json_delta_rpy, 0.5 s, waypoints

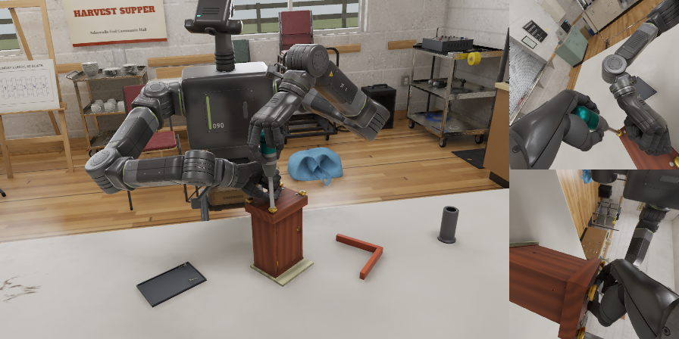R 474 86 197, 37 79 -50, -91 42 -1, 0, tips 17 39 105, 19 56 106, 7 44 68, -10 41 60, -22 40 55. L 524 53 332, 8 -1 -100, -50 86 -5, 26, tips 15 -27 124, 23 -68 125, 6 -69 124, -10 -43 56, -22 -42 51. Base. Camera 1331 -71 654, -91 10 -40, 13 99 -5

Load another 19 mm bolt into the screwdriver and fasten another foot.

{"right": {"position": {"x": 0.4, "y": -0.9, "z": -5.8}, "rotation": {"roll": -0.3, "pitch": 0.1, "yaw": 0.0}, "thumb": {"thumb_x": 0.6, "thumb_y": 0.1, "thumb_z": 0.1}, "index": {"index_x": -0.2, "index_y": -1.0, "index_z": -0.2}, "middle": {"middle_x": 0.0, "middle_y": 0.1, "middle_z": 0.2}, "ring": {"ring_x": -0.1, "ring_y": 0.1, "ring_z": -0.1}, "little": {"little_x": 0.2, "little_y": 0.0, "little_z": 0.2}}, "left": {"position": {"x": 7.6, "y": 2.9, "z": 0.3}, "rotation": {"roll": -1.3, "pitch": 3.4, "yaw": -0.1}, "grip": 0.12, "thumb": {"thumb_x": 2.4, "thumb_y": -25.9, "thumb_z": -9.1}, "index": {"index_x": -1.7, "index_y": 13.5, "index_z": -3.9}, "middle": {"middle_x": -0.2, "middle_y": 13.5, "middle_z": -4.9}, "ring": {"ring_x": -0.5, "ring_y": 0.6, "ring_z": 0.3}, "little": {"little_x": 0.4, "little_y": 0.0, "little_z": 0.1}}, "base": {"forward": 0.0, "left": -0.2, "turn_left": 0.0}}
